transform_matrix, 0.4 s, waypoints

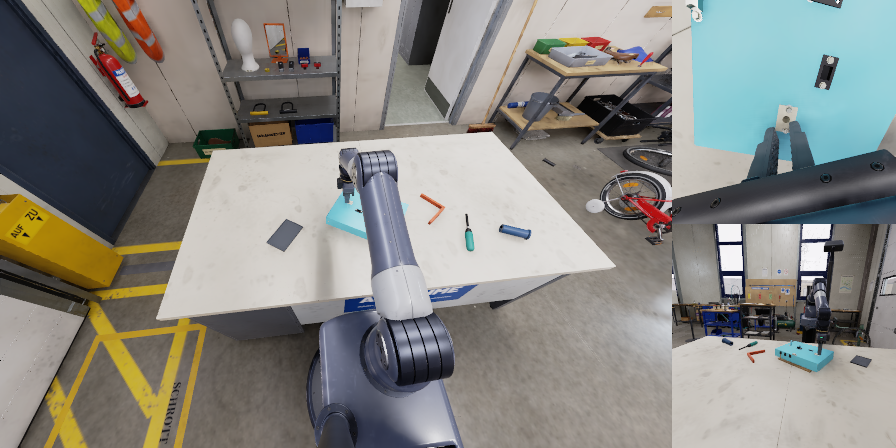R 699 25 85, -1 0 -100, -100 5 1, 16. Base. Head -6 54. Camera 15 146 842, 58 -6 -81, -10 -99 0
matrix: -0.053 -0.999 -0.005 0.699 -0.999 0.053 0.000 0.025 0.001 0.005 -1.000 0.085; gripper: 0.016
base: 0.000 0.000 0.000
head: -0.103 0.941

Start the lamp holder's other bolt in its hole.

matrix: -0.057 -0.998 -0.005 0.700 -0.998 0.057 -0.004 0.026 0.004 0.005 -1.000 0.082
